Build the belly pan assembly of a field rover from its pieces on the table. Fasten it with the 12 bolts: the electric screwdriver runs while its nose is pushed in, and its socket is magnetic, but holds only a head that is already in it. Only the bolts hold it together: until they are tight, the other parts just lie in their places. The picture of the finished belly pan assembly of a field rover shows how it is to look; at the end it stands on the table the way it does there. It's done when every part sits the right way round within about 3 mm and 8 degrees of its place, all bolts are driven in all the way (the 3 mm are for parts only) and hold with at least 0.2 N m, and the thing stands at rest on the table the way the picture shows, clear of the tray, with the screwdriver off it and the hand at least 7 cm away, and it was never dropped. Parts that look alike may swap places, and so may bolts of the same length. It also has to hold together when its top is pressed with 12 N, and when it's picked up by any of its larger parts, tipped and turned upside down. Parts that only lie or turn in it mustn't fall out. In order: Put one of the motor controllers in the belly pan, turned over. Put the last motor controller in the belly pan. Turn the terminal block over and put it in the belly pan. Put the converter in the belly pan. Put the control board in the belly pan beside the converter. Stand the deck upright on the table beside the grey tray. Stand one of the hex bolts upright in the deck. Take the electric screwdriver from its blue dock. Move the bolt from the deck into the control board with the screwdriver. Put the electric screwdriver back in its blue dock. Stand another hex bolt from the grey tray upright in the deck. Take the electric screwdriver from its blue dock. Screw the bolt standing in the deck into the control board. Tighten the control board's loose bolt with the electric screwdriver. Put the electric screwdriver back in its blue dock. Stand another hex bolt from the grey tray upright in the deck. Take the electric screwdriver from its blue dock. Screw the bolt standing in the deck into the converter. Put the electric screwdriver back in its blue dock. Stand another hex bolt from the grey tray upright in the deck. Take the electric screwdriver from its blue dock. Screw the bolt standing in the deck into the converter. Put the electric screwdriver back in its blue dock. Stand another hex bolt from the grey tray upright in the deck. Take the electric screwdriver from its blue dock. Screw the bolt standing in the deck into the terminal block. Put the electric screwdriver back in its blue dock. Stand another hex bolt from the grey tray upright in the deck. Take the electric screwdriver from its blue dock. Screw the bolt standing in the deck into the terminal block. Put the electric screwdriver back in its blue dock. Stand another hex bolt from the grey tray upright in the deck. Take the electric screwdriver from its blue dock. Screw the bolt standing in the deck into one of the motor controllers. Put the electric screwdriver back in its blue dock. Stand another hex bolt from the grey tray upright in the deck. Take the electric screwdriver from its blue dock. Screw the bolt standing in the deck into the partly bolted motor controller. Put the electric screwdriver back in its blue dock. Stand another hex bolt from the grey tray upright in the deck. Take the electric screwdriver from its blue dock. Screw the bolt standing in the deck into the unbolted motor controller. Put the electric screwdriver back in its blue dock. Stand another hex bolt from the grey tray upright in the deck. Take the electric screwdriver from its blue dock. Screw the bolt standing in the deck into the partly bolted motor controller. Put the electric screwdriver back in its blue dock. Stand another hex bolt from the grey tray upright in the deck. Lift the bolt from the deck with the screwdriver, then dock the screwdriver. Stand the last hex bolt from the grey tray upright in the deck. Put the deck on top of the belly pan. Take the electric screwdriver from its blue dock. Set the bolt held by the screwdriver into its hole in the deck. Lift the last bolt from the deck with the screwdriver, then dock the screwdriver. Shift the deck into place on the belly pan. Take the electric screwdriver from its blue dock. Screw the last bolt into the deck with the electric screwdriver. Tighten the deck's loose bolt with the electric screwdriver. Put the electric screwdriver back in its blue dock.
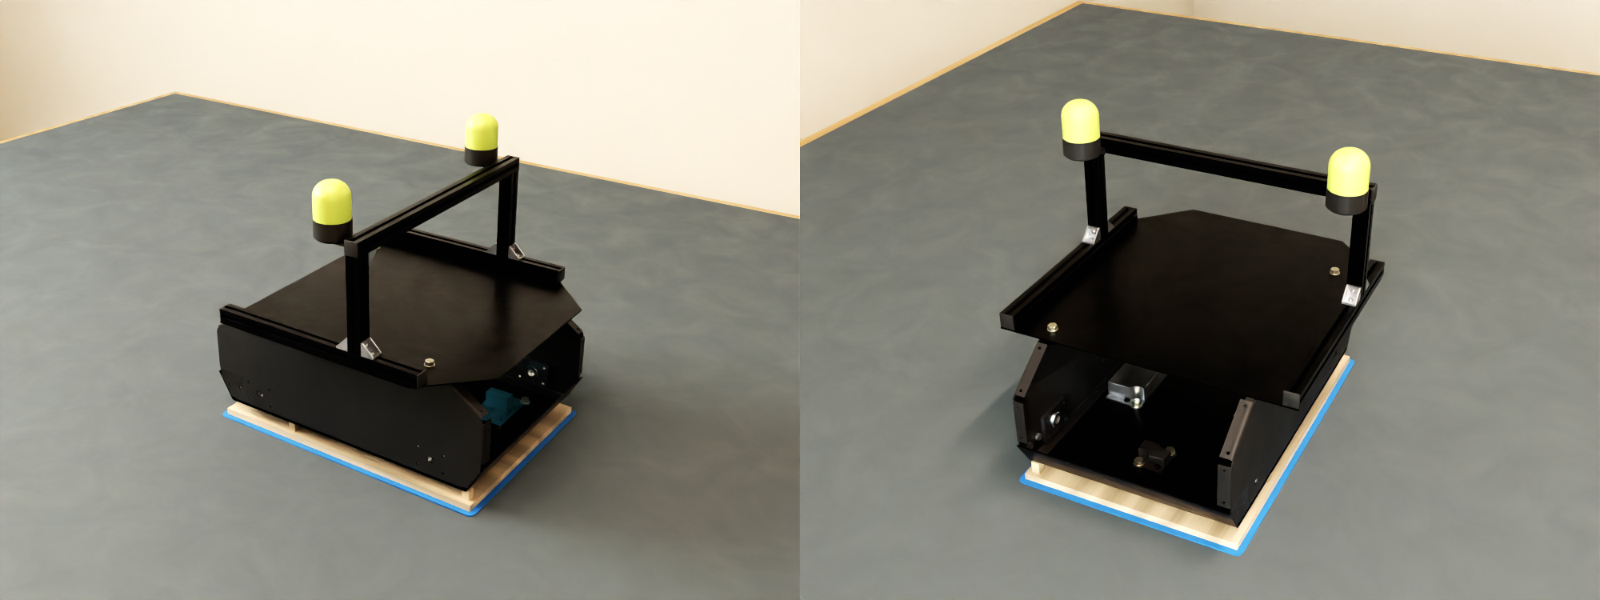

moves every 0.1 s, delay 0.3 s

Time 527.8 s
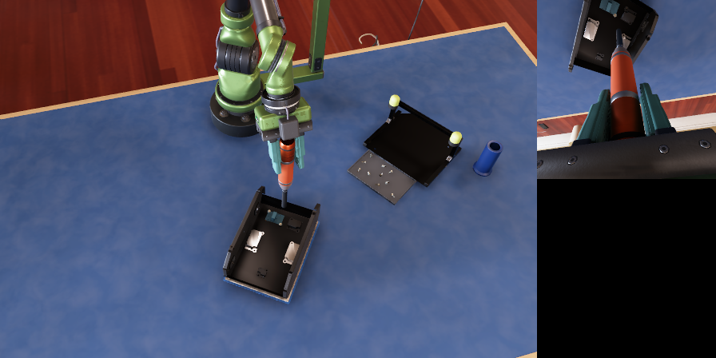C555 R511704400511593466596499529034e485639494

R549500506499489499500
R549500507499489499500
R550499507499489499500e500504474
R549499508499489499500
R547499510499489499500
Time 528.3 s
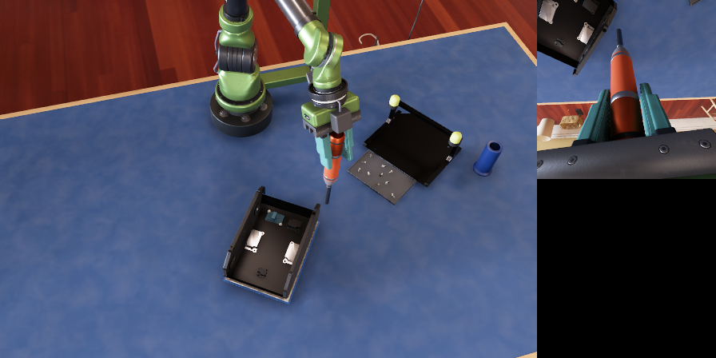C555 R532702401518593467589499546034e484639486

R548500514500489499500
R548499514500490499500
R548499515499490499500
R546500517499490499500
R545501519499490499500
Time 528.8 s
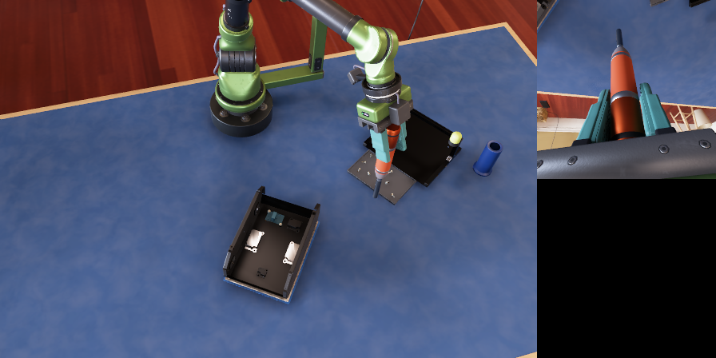C555 R562702407526592471576499565034e487642472

R545501520499490499500
R545500520500490498500
R545499520500490498500
R544499521499490499500
R544500523499491499500
